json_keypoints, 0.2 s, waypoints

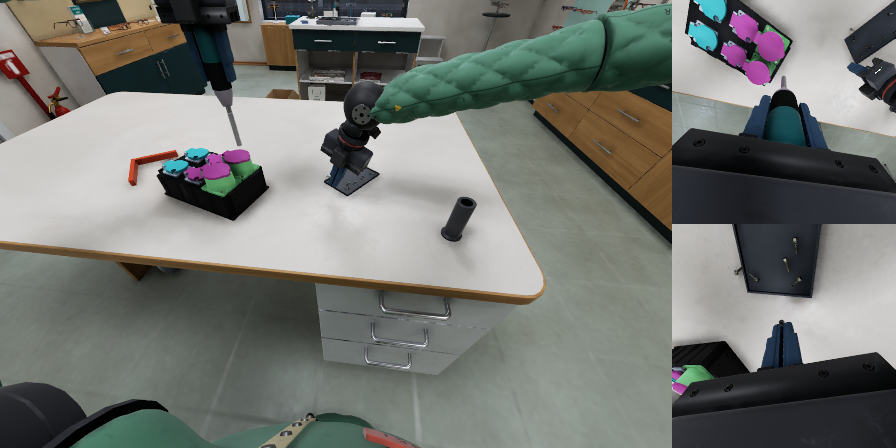R 671 78 56, 7 31 -95, -41 -86 -31, 2. L 625 286 312, 0 -1 -100, 1 -100 1, 36. Base. Camera 142 12 444, 69 8 -72, 12 -99 0
{"right": {"points": [663.5, 40.5, 170.1, 675.9, 87.1, 59.7, 667.0, 68.2, 52.9]}, "left": {"points": [625.0, 286.3, 431.8, 625.0, 257.8, 312.0, 624.4, 313.5, 311.7]}, "base": [0.0, 0.0, 0.000]}

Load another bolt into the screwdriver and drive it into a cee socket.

{"right": {"points": [637.2, 30.1, 173.4, 650.2, 91.0, 70.1, 645.1, 70.7, 60.1]}, "left": {"points": [659.9, 252.9, 441.1, 660.6, 227.2, 321.2, 660.0, 277.1, 320.9]}}
